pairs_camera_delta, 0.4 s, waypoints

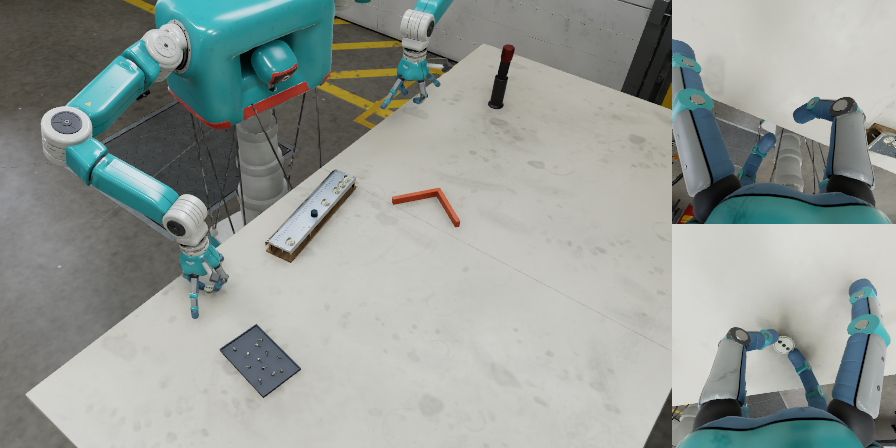R -285 139 1399, 8 72 69, -98 -8 20, 20, tips 0 -17 122, 83 0 118, 0 16 121, -83 0 118. L 204 -344 1712, 0 71 70, 56 58 -59, 30, tips 0 22 111, 96 0 108, 0 -22 111, -93 0 112. Base. Camera 1091, 0 -71 -70

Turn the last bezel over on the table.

R: position x=+0 y=-1 z=-1 rotation rx=+0.5 ry=-2.5 rz=+2.5 grip=-17 thumb thumb_x=+0 thumb_y=+8 thumb_z=-4 index index_x=-2 index_y=+0 index_z=+2 middle middle_x=+0 middle_y=-12 middle_z=-6 ring ring_x=+2 ring_y=+0 ring_z=+2 | L: grip=-1 thumb thumb_x=+0 thumb_y=+0 thumb_z=+0 index index_x=+0 index_y=+0 index_z=+0 middle middle_x=+0 middle_y=+0 middle_z=+0 ring ring_x=-3 ring_y=+0 ring_z=-3 | base forward=+0 left=+0 turn_left=+0.0
